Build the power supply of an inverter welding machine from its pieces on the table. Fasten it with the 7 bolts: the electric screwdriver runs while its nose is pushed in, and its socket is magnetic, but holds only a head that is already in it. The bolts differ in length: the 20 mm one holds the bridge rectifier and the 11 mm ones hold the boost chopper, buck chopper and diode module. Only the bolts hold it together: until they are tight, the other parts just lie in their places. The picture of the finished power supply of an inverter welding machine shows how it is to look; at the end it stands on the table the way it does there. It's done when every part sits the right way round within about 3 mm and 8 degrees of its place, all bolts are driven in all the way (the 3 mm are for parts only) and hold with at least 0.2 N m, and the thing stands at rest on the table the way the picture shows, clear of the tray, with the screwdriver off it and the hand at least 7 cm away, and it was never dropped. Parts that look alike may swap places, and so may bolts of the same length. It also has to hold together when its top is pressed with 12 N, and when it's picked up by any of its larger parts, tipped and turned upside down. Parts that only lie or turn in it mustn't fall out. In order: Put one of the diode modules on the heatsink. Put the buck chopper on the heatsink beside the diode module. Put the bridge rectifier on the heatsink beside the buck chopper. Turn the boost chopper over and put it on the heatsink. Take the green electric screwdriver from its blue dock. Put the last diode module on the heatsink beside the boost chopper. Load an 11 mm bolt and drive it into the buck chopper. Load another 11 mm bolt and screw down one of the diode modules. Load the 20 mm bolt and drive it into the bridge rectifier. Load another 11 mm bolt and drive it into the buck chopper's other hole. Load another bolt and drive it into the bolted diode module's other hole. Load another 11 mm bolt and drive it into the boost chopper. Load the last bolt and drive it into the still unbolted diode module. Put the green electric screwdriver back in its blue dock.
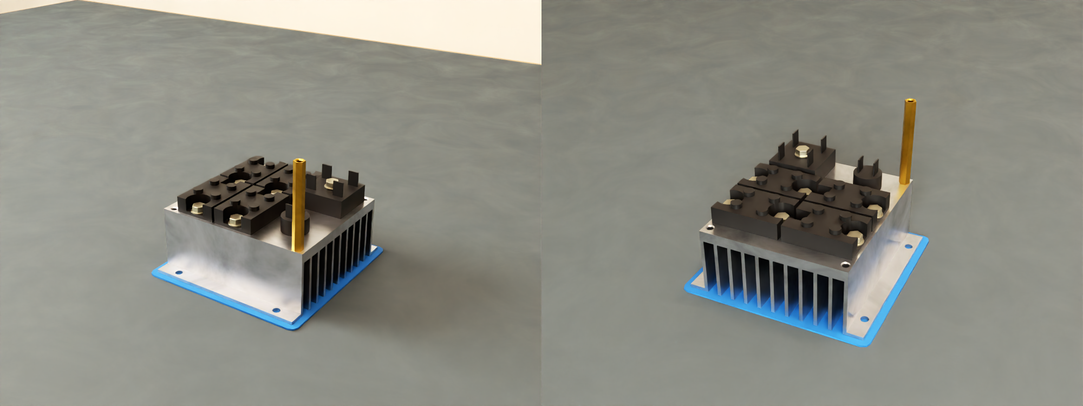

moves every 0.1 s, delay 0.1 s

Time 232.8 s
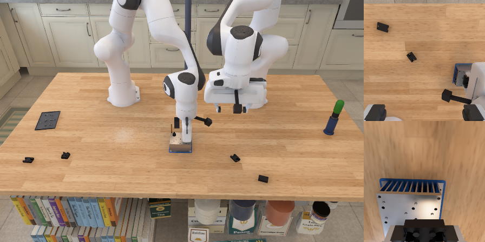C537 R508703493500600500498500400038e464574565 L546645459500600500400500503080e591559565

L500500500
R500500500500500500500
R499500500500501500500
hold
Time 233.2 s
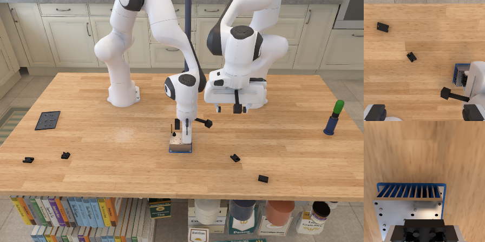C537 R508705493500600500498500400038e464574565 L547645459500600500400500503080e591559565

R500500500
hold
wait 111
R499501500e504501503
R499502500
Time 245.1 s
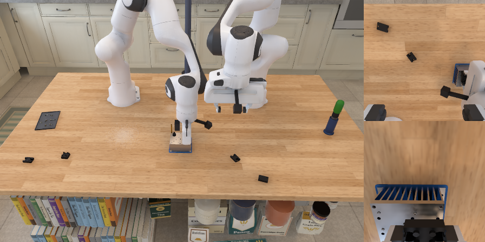C537 R507707493500600500497500400038e466575566 L546645459500600500400500503080e591559565

R500507500e508505502
R500505499
R500504500e506504503
hold
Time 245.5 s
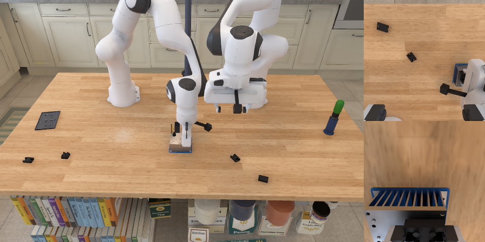C537 R507709493500600500497500400038e470578567 L547645459500600500400500503080e591559565

R500502500e506503504
R499502500
R499503500
hold
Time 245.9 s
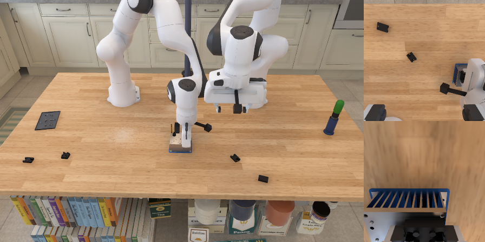C537 R507710493500600500497500400038e471578568 L547645459500600500400500503080e591559565

hold
hold
R499502500
R499501500
hold
R500500500
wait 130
R500500500500500500515 L500500500500500500470
R500500500500500500506 L502507502500503500500
L504516504500508500500
L507527507500514500500
L509535509500518500500
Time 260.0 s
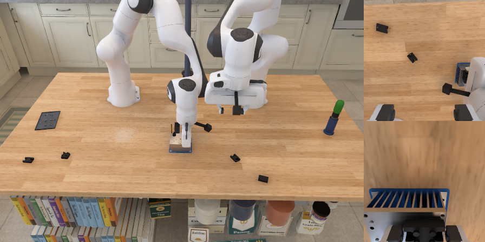C537 R507710493500600500497500400044e471578568 L548650460500600500401500511050e591559564

L510542511500520500500
L510545512500521500500
R500498500 L510546512500522500500
R500494500 L511545513499522500500
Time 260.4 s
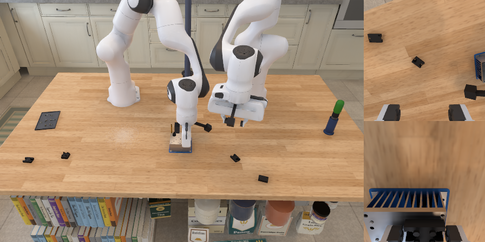C537 R507710493500600500497500400044e471578568 L552668464500600501409500541050e591560561

R497488499500499500500 L512546513499522500500
R491484497500497500500 L512547512500522500500
R479482493500494500500 L511548512500521500500
R469480490500491500500 L509546512500521500500
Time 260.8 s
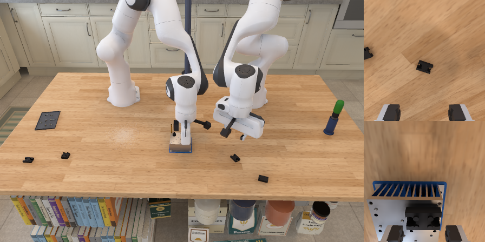C537 R506705492500600499499499400044e468576569 L556685469500600501425500566050e590562555

R460480486500489500500 L508542511500518500500
R456480484501487500500 L507537510499514500500
R454481484501486500500 L505529507499510500500
R455482484500486500500 L502520504500505501500
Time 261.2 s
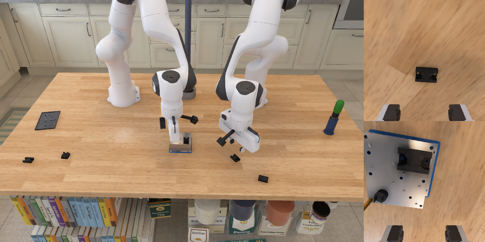C537 R487696486500600500518500402044e454567567 L560705474500600500447500585050e589569544

R455484485500487501500 L501510501500502501500
R454485485500487501500
R453485484500487500500
R452485483500487500500 L500500500
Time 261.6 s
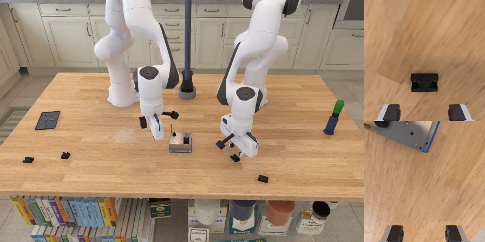C537 R468689480500600499538499408044e443563567 L560709475500600500450500587050e589570542

R453483482501487501500
R453481482501487501500
R454481484500487500500
R454482486500487500500
